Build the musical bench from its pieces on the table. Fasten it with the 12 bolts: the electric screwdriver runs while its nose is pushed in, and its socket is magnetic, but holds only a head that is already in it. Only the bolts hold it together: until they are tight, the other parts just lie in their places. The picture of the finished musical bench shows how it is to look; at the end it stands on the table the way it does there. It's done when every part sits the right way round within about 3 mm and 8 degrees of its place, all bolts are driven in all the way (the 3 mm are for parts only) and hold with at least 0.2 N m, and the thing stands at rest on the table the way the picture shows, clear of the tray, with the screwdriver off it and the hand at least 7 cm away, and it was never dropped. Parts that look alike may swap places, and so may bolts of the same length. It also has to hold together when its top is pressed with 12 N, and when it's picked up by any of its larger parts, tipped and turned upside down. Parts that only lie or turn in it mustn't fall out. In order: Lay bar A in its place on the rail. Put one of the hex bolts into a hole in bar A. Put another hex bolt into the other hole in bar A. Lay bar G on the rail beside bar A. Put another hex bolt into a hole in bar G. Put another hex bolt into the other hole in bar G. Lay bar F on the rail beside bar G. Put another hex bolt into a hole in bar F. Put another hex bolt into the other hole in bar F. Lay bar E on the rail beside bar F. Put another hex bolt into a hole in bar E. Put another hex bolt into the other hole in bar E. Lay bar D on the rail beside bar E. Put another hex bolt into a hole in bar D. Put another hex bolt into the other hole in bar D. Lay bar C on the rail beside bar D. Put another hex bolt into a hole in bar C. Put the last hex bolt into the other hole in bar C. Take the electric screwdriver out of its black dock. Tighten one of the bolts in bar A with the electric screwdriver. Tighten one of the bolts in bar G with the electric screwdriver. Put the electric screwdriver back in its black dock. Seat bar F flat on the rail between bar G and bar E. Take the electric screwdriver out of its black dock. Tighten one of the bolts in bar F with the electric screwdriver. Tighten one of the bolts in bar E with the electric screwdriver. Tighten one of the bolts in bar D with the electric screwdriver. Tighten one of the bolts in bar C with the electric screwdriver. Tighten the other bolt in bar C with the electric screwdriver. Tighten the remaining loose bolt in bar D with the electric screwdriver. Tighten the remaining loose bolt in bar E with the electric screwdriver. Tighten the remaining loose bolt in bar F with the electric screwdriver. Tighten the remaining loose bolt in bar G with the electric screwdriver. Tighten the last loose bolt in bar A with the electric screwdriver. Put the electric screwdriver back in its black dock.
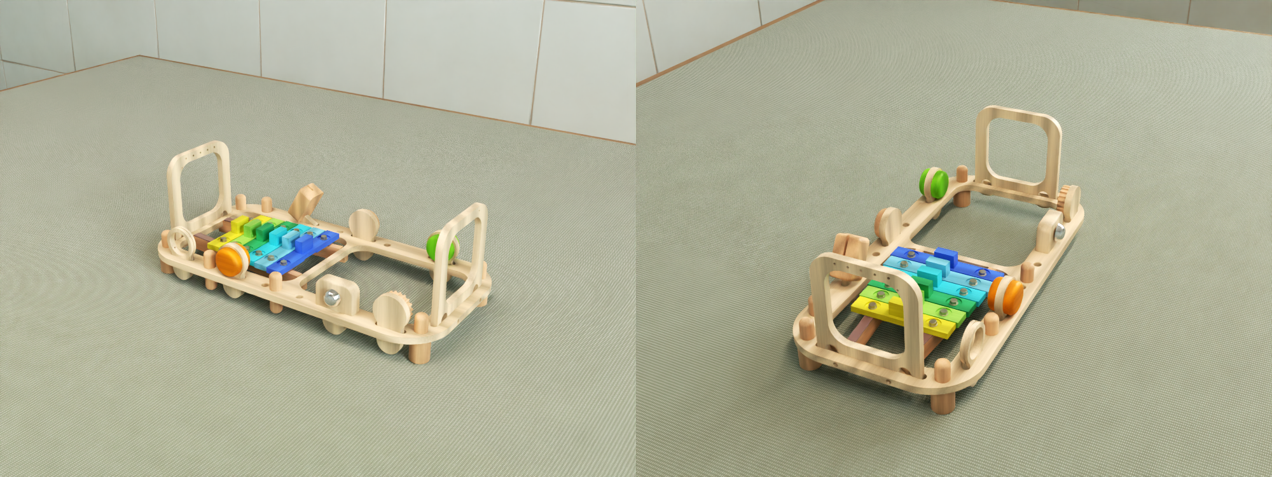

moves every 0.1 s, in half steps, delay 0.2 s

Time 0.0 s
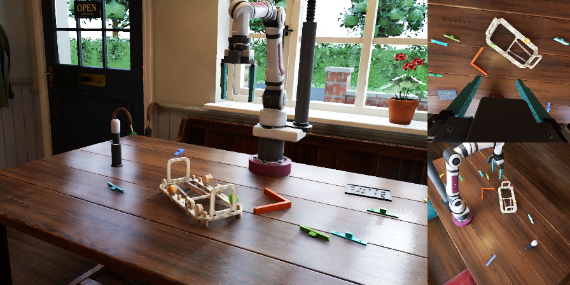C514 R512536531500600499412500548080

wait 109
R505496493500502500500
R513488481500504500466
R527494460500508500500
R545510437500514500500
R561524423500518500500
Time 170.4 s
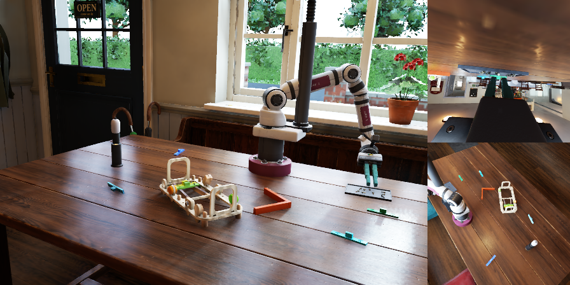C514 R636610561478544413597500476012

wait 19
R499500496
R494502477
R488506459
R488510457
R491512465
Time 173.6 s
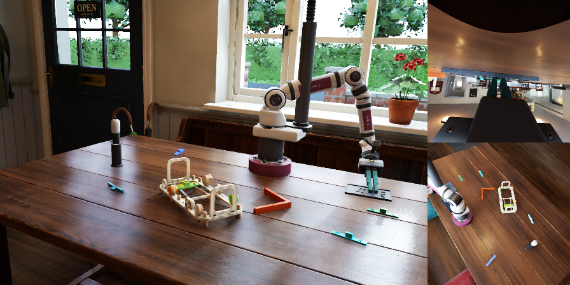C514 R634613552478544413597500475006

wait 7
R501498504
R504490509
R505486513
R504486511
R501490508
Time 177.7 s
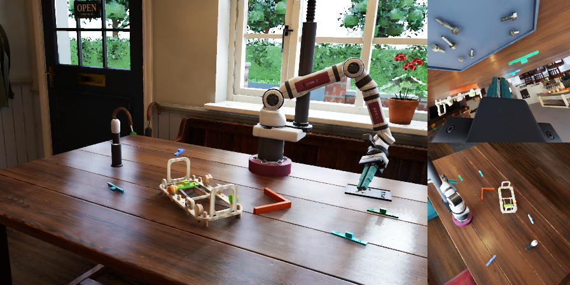C514 R614605534446551433552458426006

R461496475489532484500
R459496477489532484500
R461496477487532484500
R461498479487532484500
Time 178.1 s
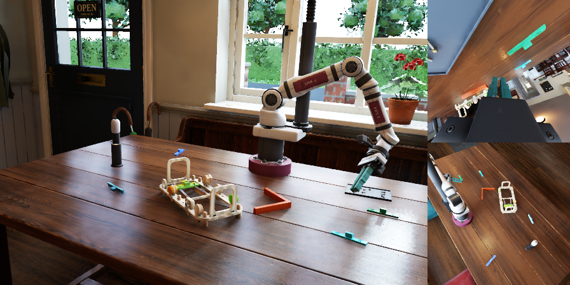C514 R607604528439553442530448420006

R461496479487532486500
R461496479485532486500
R460494481485534486500
R462494481485532486500
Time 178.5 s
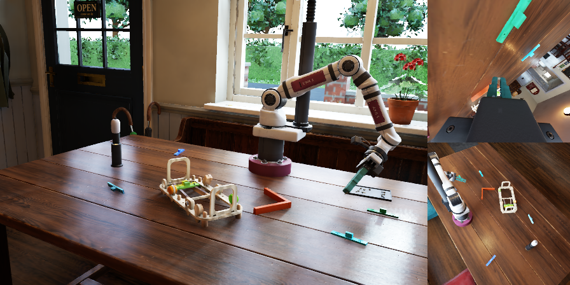C514 R599603524432556452505439421006

R462494483485532486500
R461496485485532486500
R459496487486534488500
R457496488484534489500
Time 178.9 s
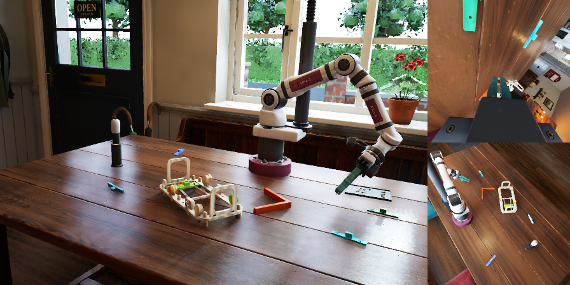C514 R591602519428559463479431430006

R459496487484532491500
R459496487484532491500
R459496489484534491500
R459496489484534491500
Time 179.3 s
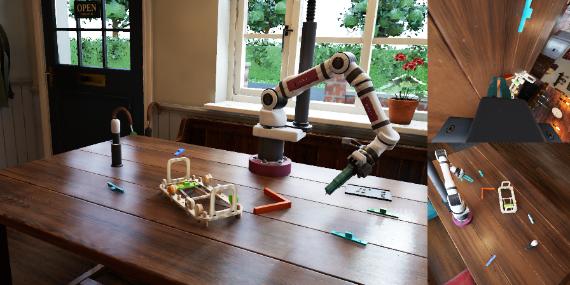C514 R582601517425562475458427446006

R462498491484534491500
R462498491484534493500
R460496493484534493500
R458496494482532493500
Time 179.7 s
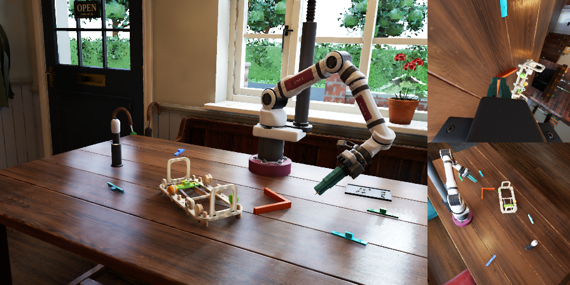C514 R572601514425565488440426471006

R460496493482532493500
R460496493485534495500
R458496496485534495500
R457496496483534495500
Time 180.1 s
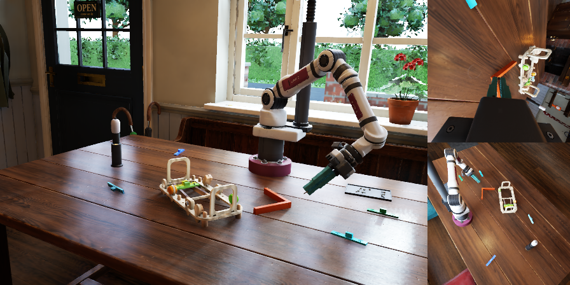C514 R564600512427569498432427495006

R458494496483534497500
R459494498485536497500
R459496500485534497500
R461496497483534497500
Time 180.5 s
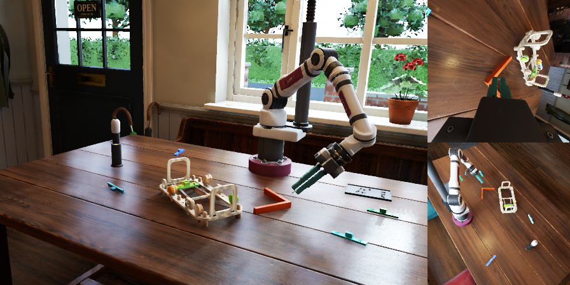C514 R555599511431571509431431522006

R461496497484534499500
R459496498484536499500
R459496500484534499500
R461494499484534499500
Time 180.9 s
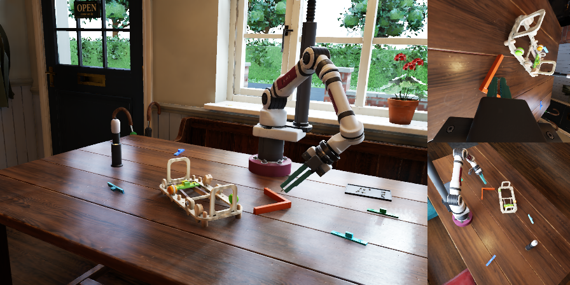C514 R546598511436574518439436546006

R460494501486534499500
R458496504486536499500
R460494503486536501500
R462494501486536501500
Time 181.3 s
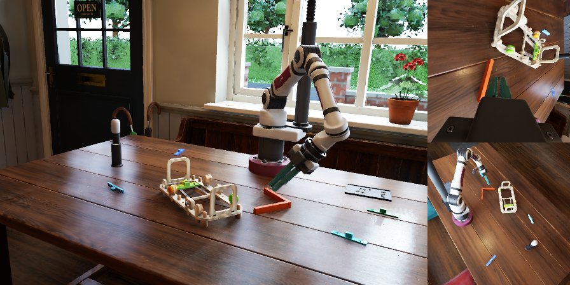C514 R537597511442578525453443568006

R460494503486534501500
R460496505486534503500
R462496505486536503500
R462494503486536503500
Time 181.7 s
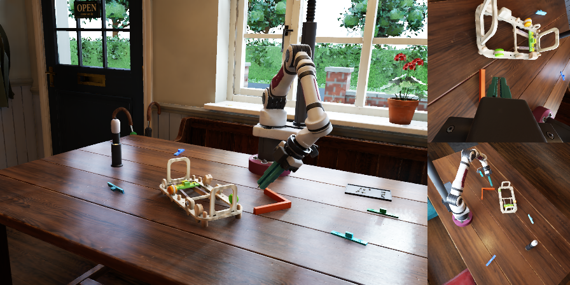C514 R529596512450581531473451583006

R460494503486536503500
R458494506486536503500
R459496508486536503500
R459500508487534505500
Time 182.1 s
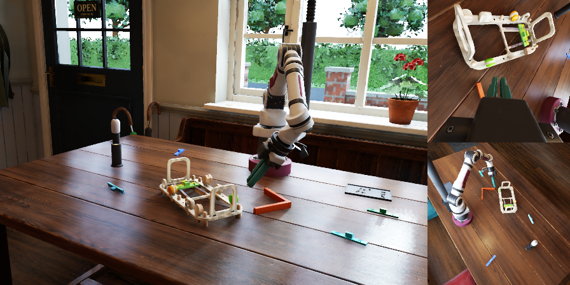C514 R520595513458583535497460592006

R459500508489536504500
R459500510489536504500
R459500510488536502500
R459502510489536504500
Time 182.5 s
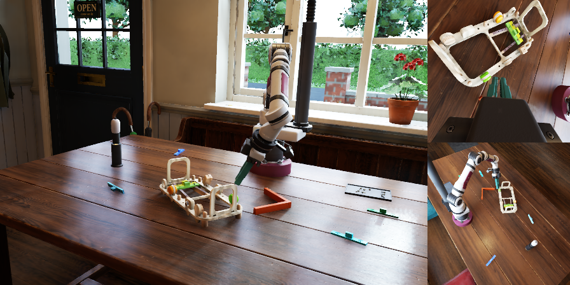C514 R512594514466586538523468592006

R459502512489536504500
R459500512489536504500
R460500514489536504500
R460500516489536504500
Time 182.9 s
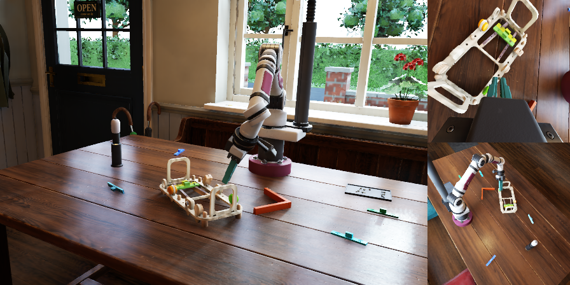C514 R503595517475589539548477585006

R460502516491536506500
R460502516491536506500
R458502516491536504500
R459500518491536504500
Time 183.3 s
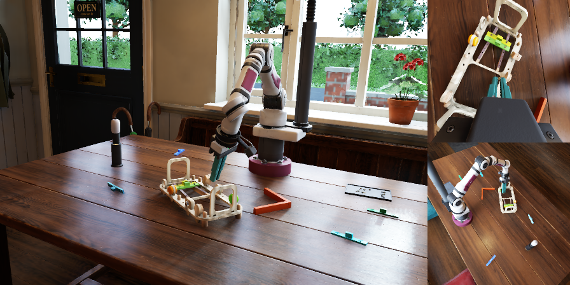C514 R494595520482591538570484570006

R459500518491536506500
R459500518491536506500
R459500518491538504500
R459500520491538506500
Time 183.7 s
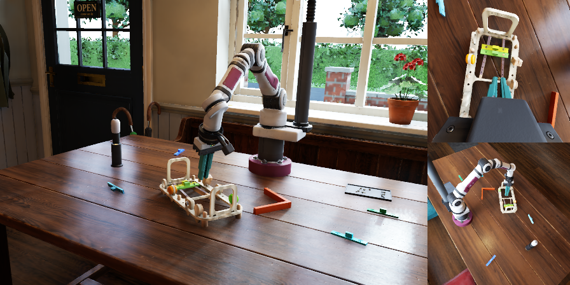C514 R486595523489593535586491550006

R461500520493536505500
R461500522493536505500
R459504522493536503500
R462506523493534503500
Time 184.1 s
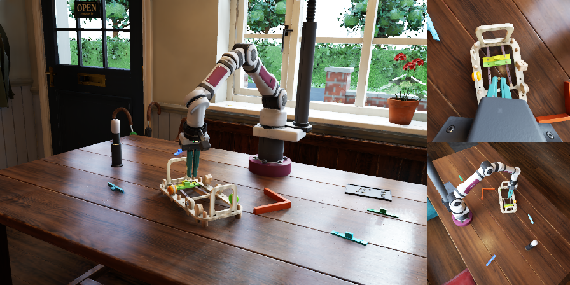C514 R477595528496595531597496525006

R475504517494524503500
hold
hold
hold
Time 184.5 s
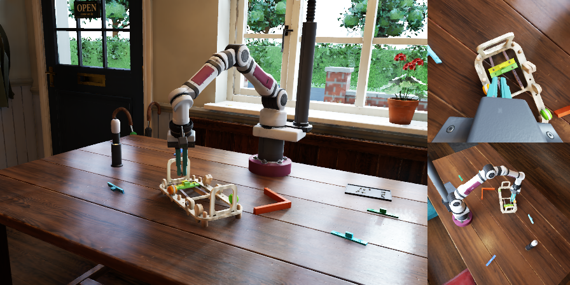C514 R471596531500596527600499504006

hold
hold
R496512503500502500500
R491534506498508502500
R489542506498510502500
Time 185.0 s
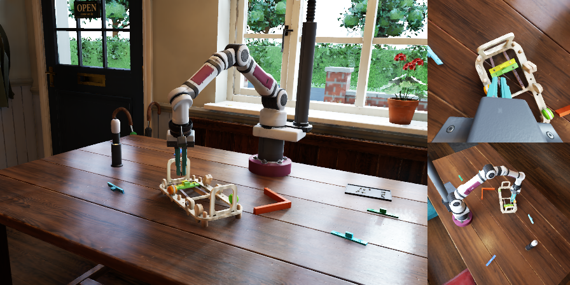C514 R471596531500596527600499504006

R494536503498506500500
R498522500
hold
hold
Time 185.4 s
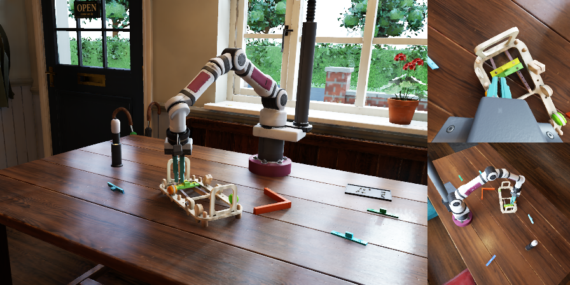C514 R469604533501596526600499499006

hold
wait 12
R500502500
R500502500498500500500
R500504500496500501500
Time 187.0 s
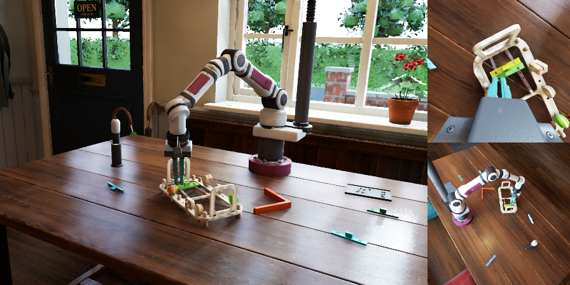C514 R469604532501597526600499499006

R500504500494500501500
R500504500
hold
hold
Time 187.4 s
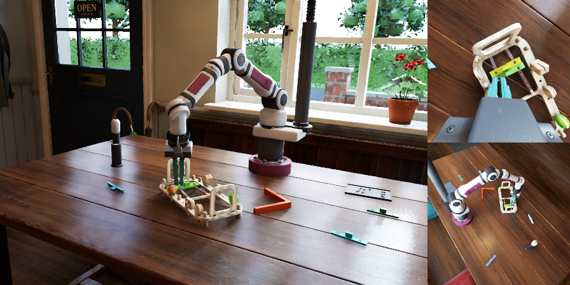C514 R469605533500597523600500499006

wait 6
R500502500
R500506500
R500508500
R500508500
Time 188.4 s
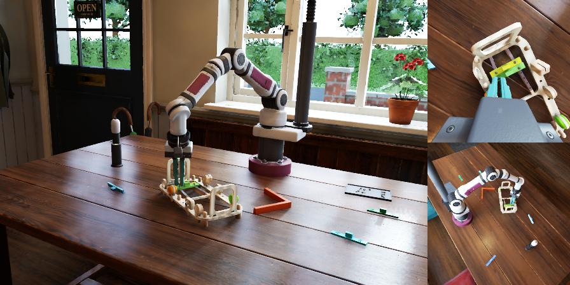C514 R469606532500597523600500499006

R500506500
hold
hold
hold
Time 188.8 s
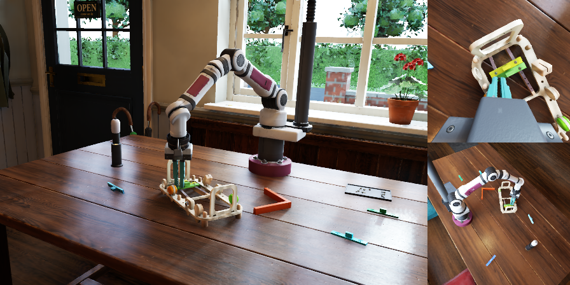C514 R469607532500597523600500499006

hold
hold
hold
R500500500500500500514
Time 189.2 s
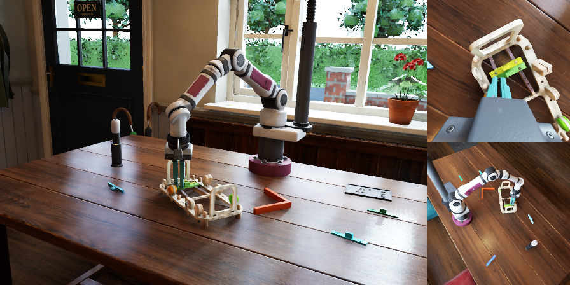C514 R469607532500597523600500499006

R500500500500500500506
hold
hold
hold
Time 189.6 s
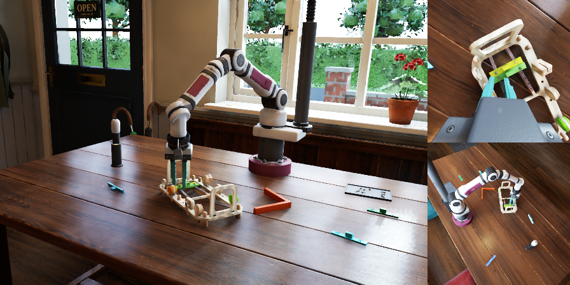C514 R469607532500597523600500499020

hold
hold
hold
hold
